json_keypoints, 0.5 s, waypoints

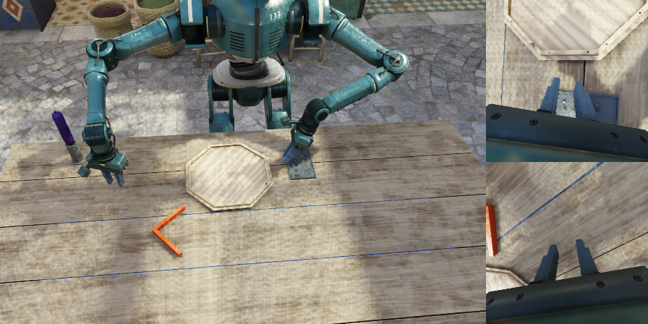R 487 -492 112, 0 0 -100, -35 -94 0, 30. L 392 90 67, 16 -45 -88, -96 15 -25, 24. Base. Camera 1289 -153 1064, -66 6 -75, 9 100 0
{"right": {"points": [486.8, -492.6, 231.9, 495.4, -469.1, 111.9, 478.2, -515.7, 111.9]}, "left": {"points": [373.0, 142.9, 173.2, 371.3, 92.8, 62.0, 413.3, 86.2, 73.0]}, "base": [0.0, 0.0, 0.000]}

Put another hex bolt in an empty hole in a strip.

{"right": {"points": [486.9, -492.7, 231.8, 495.5, -469.3, 111.8, 478.3, -515.9, 111.8]}, "left": {"points": [357.4, 226.0, 134.0, 339.1, 133.7, 56.5, 383.0, 135.5, 56.4]}, "base": [0.0, 0.6, 0.000]}
